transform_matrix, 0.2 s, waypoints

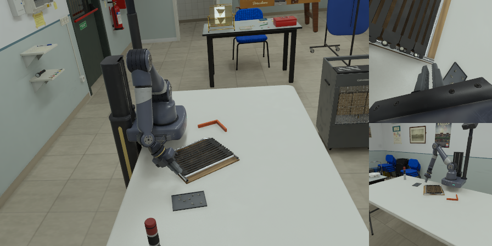R 168 -354 66, 55 2 -83, 81 -26 53, 10. Base. Camera 399 -1564 986, -13 87 -48, 99 9 -10
matrix: 0.207 0.808 0.551 0.168 0.965 -0.263 0.023 -0.354 0.163 0.527 -0.834 0.066; gripper: 0.010
base: 0.000 0.000 0.000

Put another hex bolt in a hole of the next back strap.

matrix: -0.001 0.814 0.581 0.184 0.996 0.054 -0.073 -0.391 -0.091 0.579 -0.810 0.065
base: 0.000 -0.001 0.000
